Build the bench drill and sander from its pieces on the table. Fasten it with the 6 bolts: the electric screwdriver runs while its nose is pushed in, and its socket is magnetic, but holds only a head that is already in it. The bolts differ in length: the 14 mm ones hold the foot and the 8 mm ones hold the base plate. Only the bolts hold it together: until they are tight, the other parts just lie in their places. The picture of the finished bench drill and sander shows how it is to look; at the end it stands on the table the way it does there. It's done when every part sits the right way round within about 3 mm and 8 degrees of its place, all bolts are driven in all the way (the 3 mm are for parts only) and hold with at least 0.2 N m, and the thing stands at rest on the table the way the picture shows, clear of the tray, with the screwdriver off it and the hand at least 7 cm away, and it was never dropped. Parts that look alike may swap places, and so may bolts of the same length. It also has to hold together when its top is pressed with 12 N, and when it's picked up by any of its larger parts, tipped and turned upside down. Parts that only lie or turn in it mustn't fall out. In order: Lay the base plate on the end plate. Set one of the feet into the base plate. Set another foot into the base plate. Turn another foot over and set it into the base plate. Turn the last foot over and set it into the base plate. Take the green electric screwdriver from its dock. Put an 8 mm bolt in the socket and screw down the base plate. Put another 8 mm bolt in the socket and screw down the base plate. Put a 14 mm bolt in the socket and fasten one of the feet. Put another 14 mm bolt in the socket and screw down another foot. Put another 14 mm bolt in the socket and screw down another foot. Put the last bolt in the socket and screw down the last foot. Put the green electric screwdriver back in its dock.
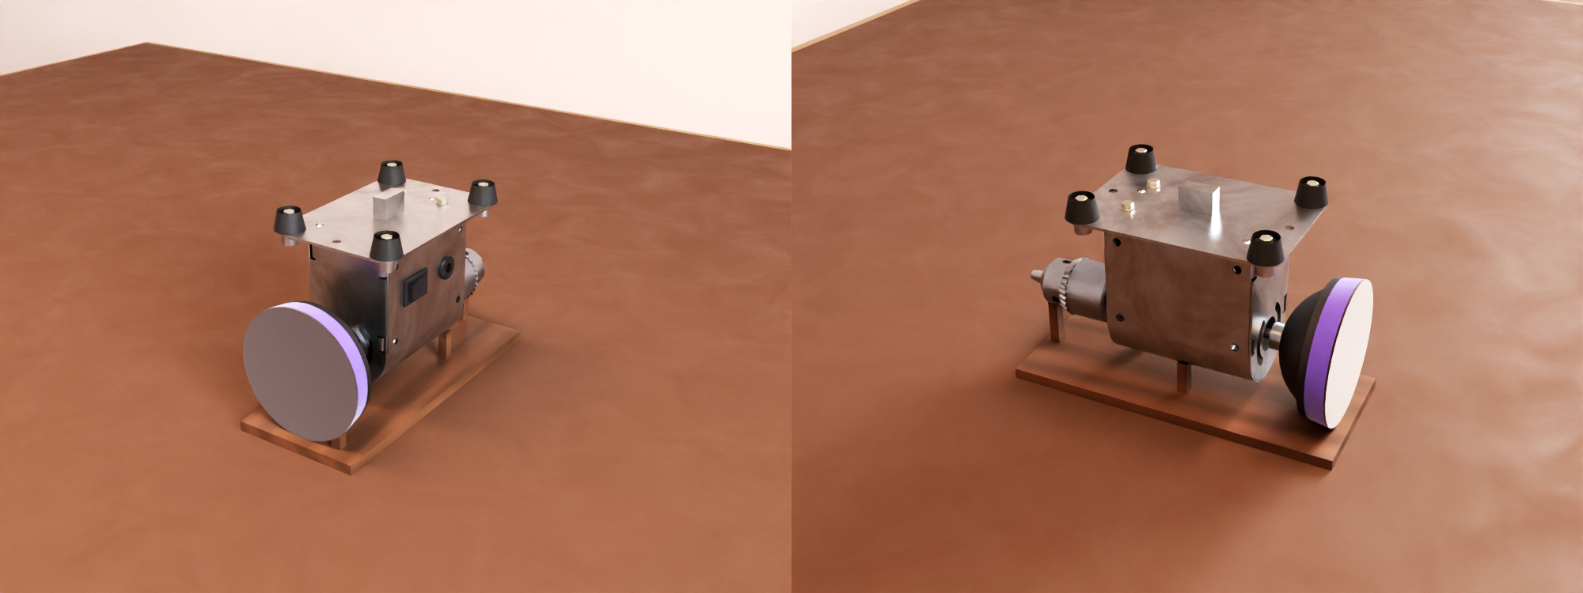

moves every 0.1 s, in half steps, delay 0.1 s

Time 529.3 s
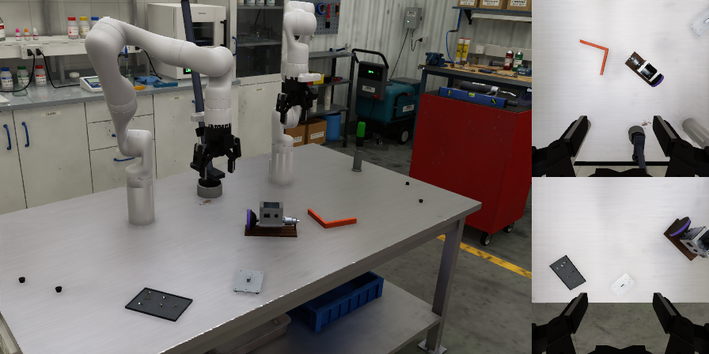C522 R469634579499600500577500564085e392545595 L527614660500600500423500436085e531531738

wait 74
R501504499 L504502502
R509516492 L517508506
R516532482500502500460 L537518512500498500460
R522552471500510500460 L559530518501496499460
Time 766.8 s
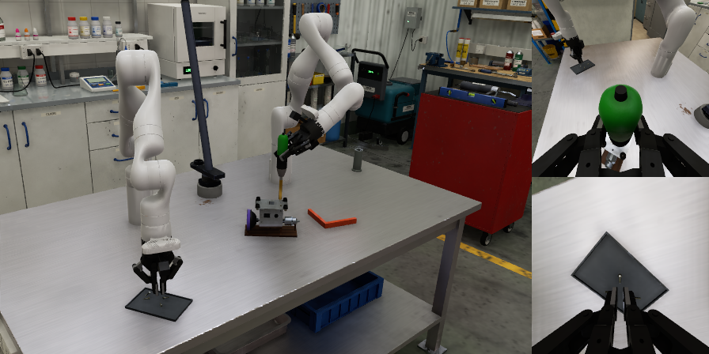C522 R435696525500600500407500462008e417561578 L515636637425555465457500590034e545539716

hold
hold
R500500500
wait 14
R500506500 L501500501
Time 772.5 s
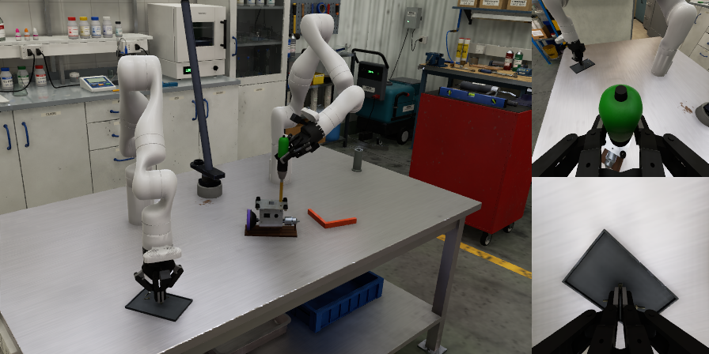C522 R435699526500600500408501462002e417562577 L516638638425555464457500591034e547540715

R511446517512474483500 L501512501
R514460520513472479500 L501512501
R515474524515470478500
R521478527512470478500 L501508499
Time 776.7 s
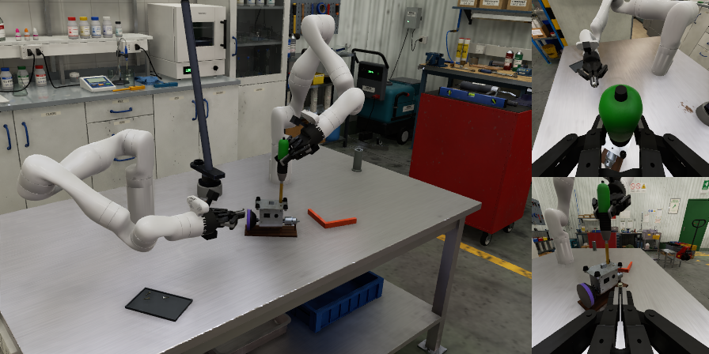C522 R485672597577509564564500423002e353629553 L516640638425555465458500591034e547541714

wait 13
L501502501
L500484500
L496462496
L482436484
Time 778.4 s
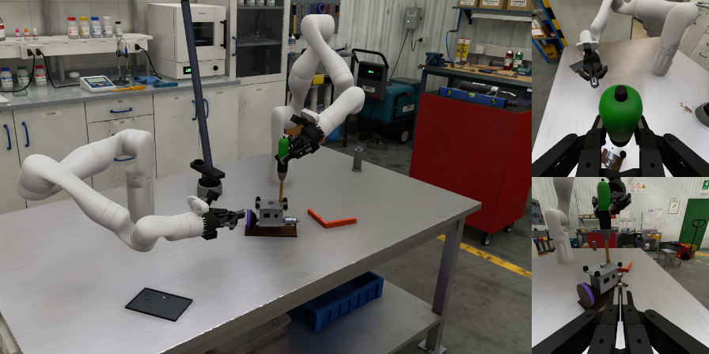C522 R485672597577509564564500423002e353629553 L516638638424555465457499590034e547540715

L468426467
L453442442
L445462425
L434478419
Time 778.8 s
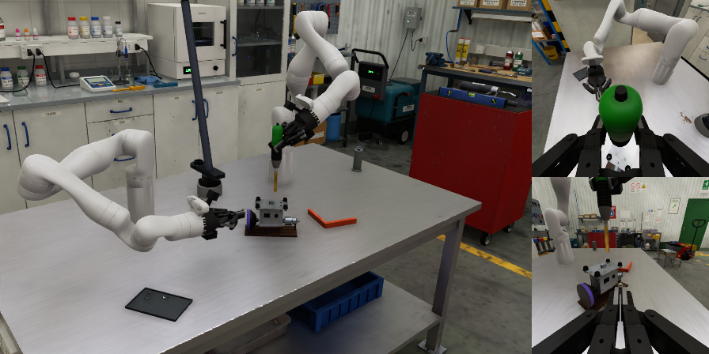C522 R485672597577509564564500423002e353629553 L508625628425556466458499591034e542538718

L431482419e477514458
L431484419
L433486418
L437490417
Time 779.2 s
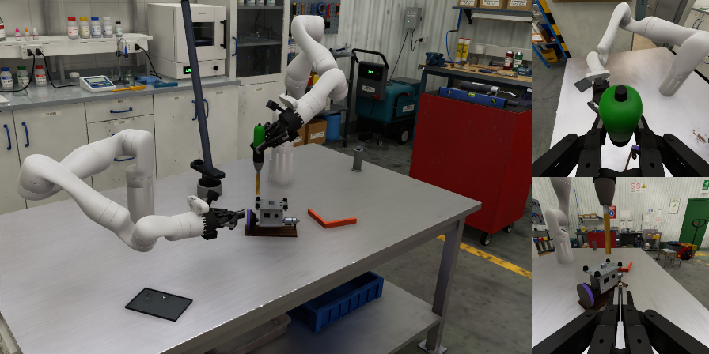C522 R485672597577509564564500423002e353629553 L492622609425556466458499591034e536542706

L444500427
L467518451
L488528476
L500520492
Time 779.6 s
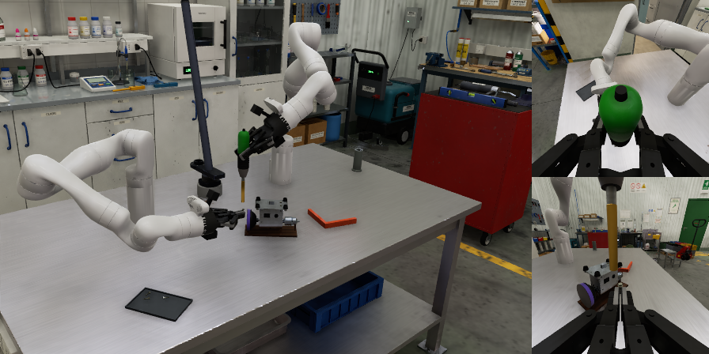C522 R485672597577509564564500423002e353629553 L484624599425556466458499591034e534547698

L501504499
hold
hold
hold
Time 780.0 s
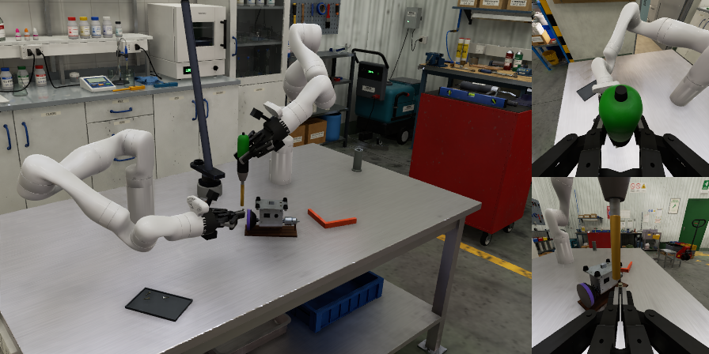C522 R485672597577509564564500423002e353629553 L484626598425556465458499591034e534547697

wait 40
L501500499
L503504497
L503508497
L503508497499500501500
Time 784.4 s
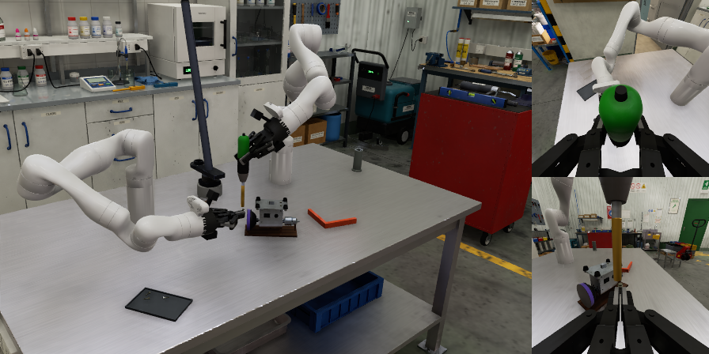C522 R485672597577509564564500423002e353629553 L484627598425556465458499591034e535548696

R500498500 L503506500
L503506500
L503504497
L504502496
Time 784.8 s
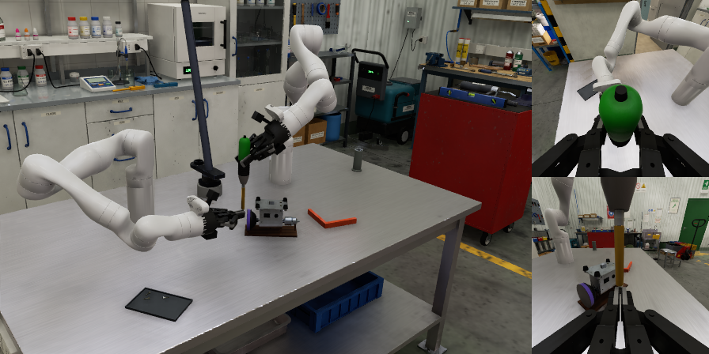C522 R485672596577509564564500423002e353629553 L485628597424555465458499591034e535548695

L504502496
L506502497
hold
hold
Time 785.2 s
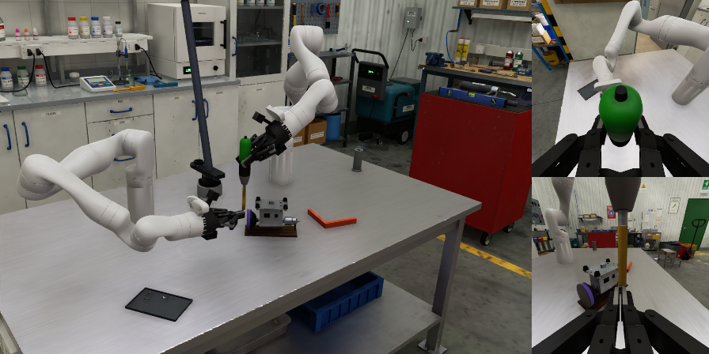C522 R485672596577509564564500423002e353629553 L485628597424555465458499591034e536549695

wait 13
L499502501
L496500504
L494500506
L494498506
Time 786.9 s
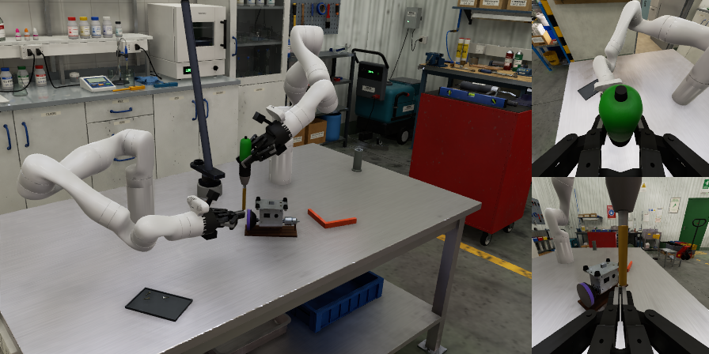C522 R485672597577509564564500423002e353629553 L485628597424555465457500591034e536549695

hold
hold
L499500501
hold
hold
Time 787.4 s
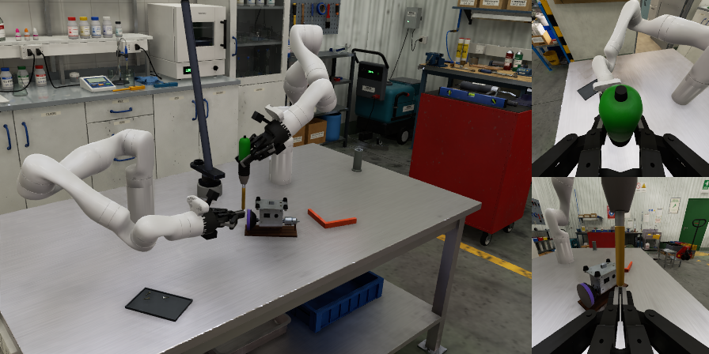C522 R485672597577509564564500423002e353629553 L485628598425555465458500591034e535548696

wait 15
L500502500
L503508497
L503510497
L501510499
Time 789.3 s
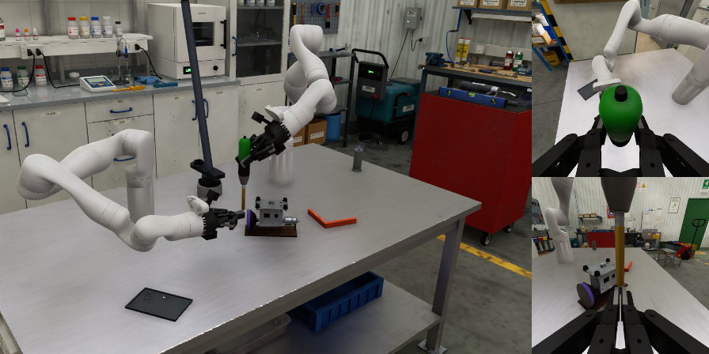C522 R485672596577509564564500423002e353629553 L485628597425555465458500591034e535548696

L501510499
L499510499
hold
L500510500
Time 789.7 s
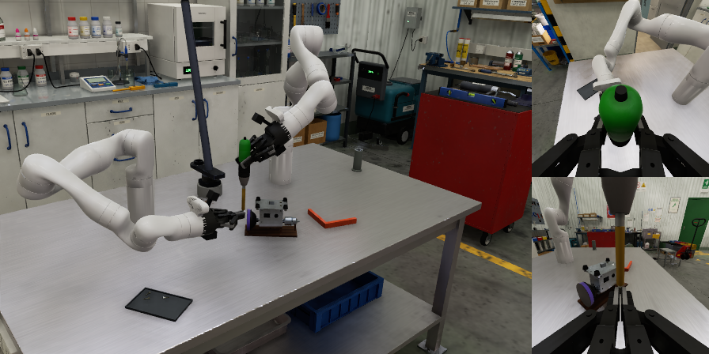C522 R485672596577509563564500423002e353629553 L485629597424555465458500591034e536549695

hold
L501510499
hold
L500508500
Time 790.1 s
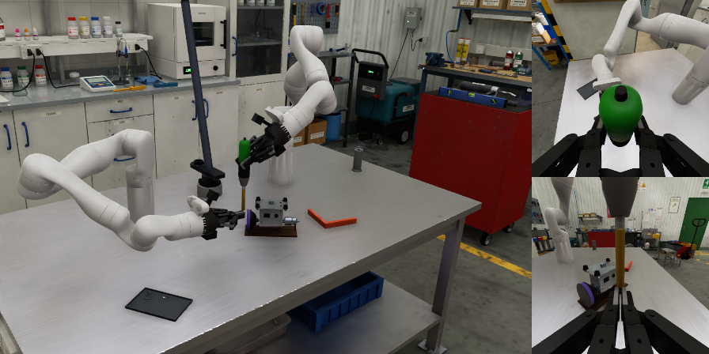C522 R485672596577509563564500423002e353629553 L485629597424555465458499591034e536549695

L503502500
L504494499
hold
hold
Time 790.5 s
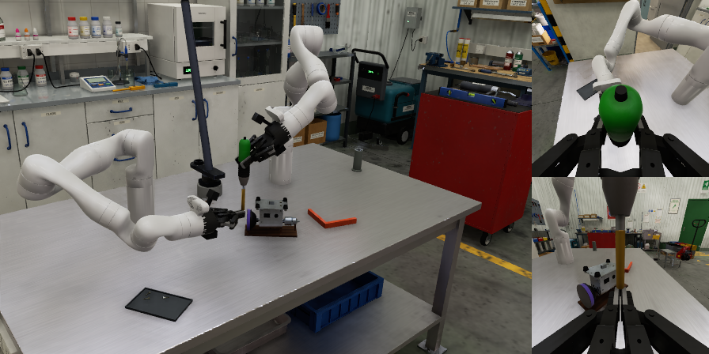C522 R485671597577509564564500423001e353629553 L485628597424555465458499591034e536549695

L501500499
hold
hold
hold
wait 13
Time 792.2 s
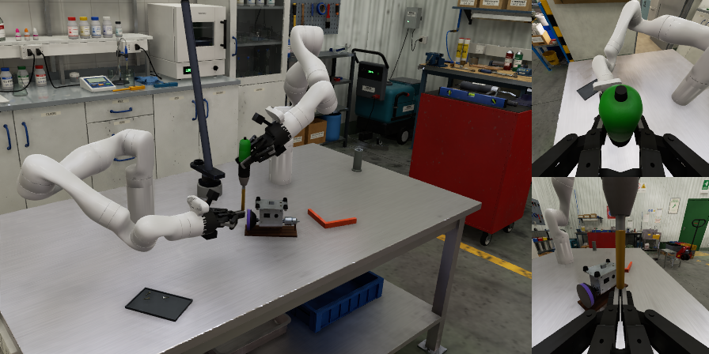C522 R485672597577509564564500423001e353629553 L485629597424555465458499591034e536549695

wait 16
R500500500500500500514
R500500500500500500510
L501498501
hold
hold
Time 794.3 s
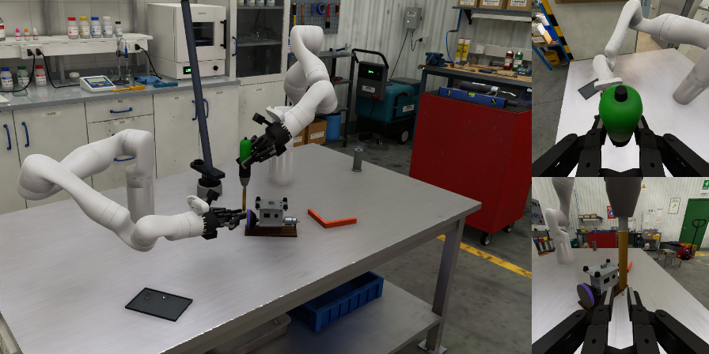C522 R485672597577509564564500423019e353629553 L485629597425555465457500590034e536549695

hold
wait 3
R489500491 L507490507
R475498480500500500495 L515482516
R454500461493500504500 L525480537
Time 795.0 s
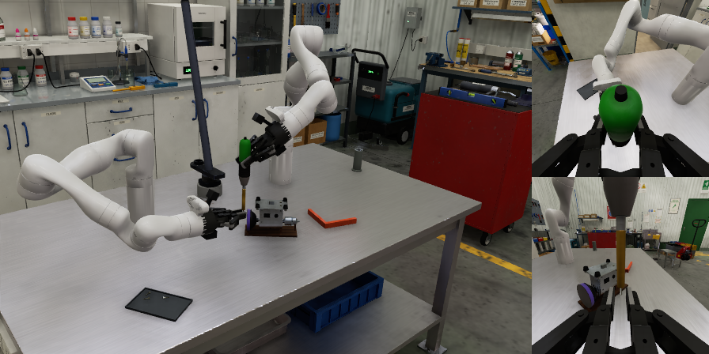C522 R483672595577509564564500423016e351628554 L486628598424555465458499591034e536548697

R439502448486498511500 L530486563
R436506439478498518500 L532492583
R443508446474498522500 L529498591
R450510451471498525500 L525508590
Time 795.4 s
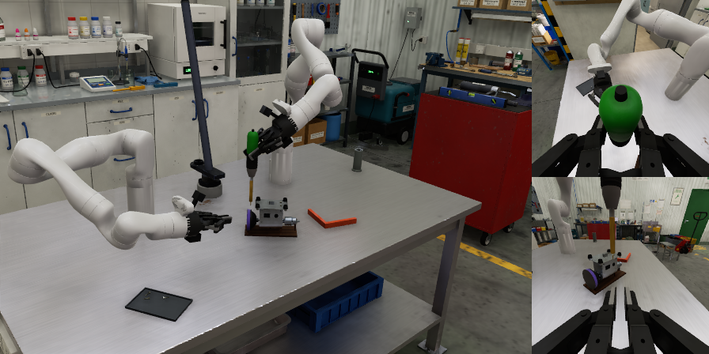C522 R473672586575520562564498423011e347617558 L491625610425555464457500590034e537543706

R452512449470496526500 L524516580
R452512449470496526500 L517526556
R453512451470496526500 L508534526
R453512451470496526500 L501528507
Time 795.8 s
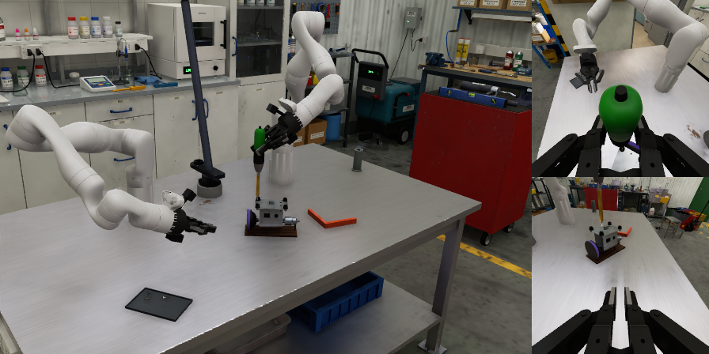C522 R461675574567549556567493426011e350592565 L496630627425555464457500590034e539538715

R454514449471494528500
R453514451473494526500
R454512449473494526500
R454512449471494528500
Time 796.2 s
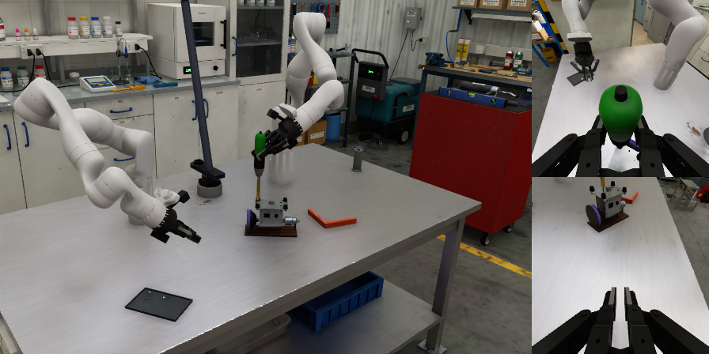C522 R451678563554571545571490430011e356578570 L496632627424555465458500591034e539539714

R457512450471494528500
R456512448471494528500
R454512449472494529500
R452512449472494529500
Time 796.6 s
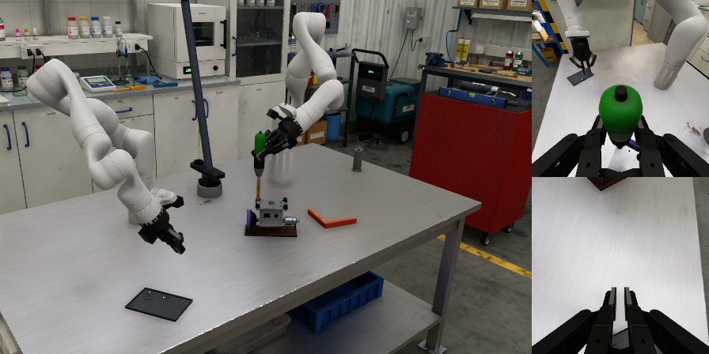C522 R441680552536588531576491435011e365567575 L496632627424555465458500591034e539539714

R450512451472494529500
R453514456474492528500
R461518460475492529500
R465532464475494529500
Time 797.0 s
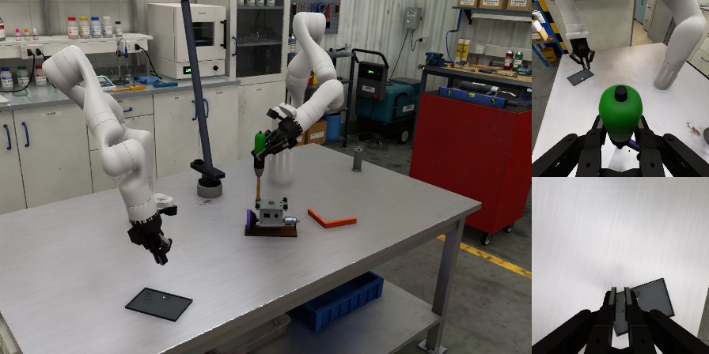C522 R431683542516598514580495441011e375560579 L496632627424555465458500591034e539539714

R472548468477494525500
R481556480484496518500
R492552491493498510500
R499536499
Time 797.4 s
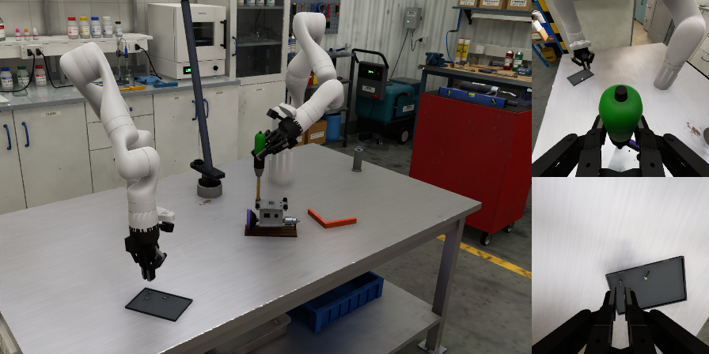C522 R426692536501600502582500443011e383559577 L496632627424555465458500591034e539539714

hold
R501504501
hold
hold
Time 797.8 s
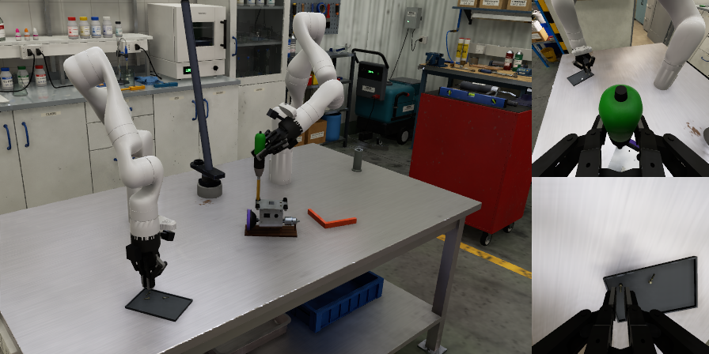C522 R426696536500600501583500444011e385561575 L496632627424555465458500591034e539539714

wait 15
R500508500 L501500499
R500516500 L501504499e493502496
R500520500 L501506501
R503518497 L500506503
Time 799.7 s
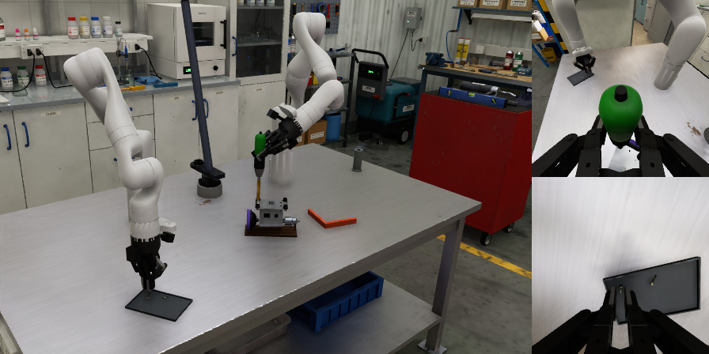C522 R425698536500600501583501444011e386562574 L496633627425555465458500591034e539539713

R501516499 L500504500
R500512500 L500504500
R499506499 L499504501
R500502500 L500502500
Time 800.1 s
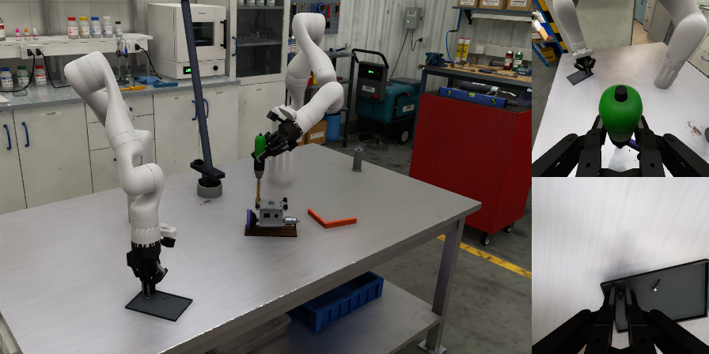C522 R426702536500600501583501444011e386564572 L496634627424555465458500591034e539539712

hold
hold
hold
R500500500500500500489
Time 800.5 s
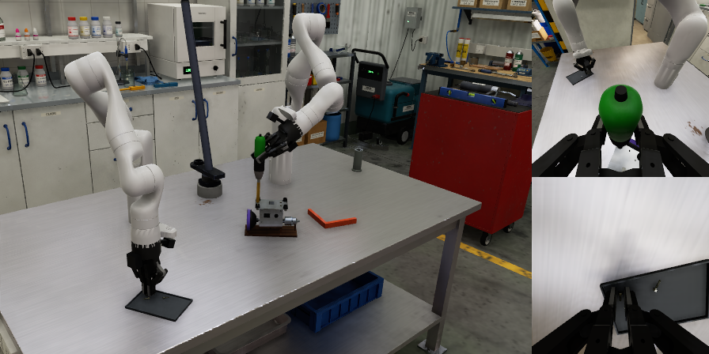C522 R426702536500600501583501444011e387564572 L496635627424555465458500591034e539539712

hold
hold
hold
hold
